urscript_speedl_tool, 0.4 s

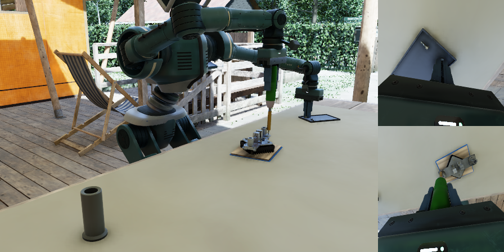R 266 174 1122, 0 100 -1, -67 -1 -74, 32. L 526 364 1498, 0 100 1, -71 0 70, 3. Base. Camera 379, 0 26 96, 100 1 0

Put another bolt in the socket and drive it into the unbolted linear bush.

speedl(in_tool([-0.005, 0.005, 0.000, 0.00, 0.00, 0.00]), a=5) # right
rq_move(255) # right
speedl(in_tool([0.000, 0.000, 0.000, 0.00, 0.00, 0.00]), a=5) # left
rq_move(255) # left
set_base([0.000, 0.000, 0.000])
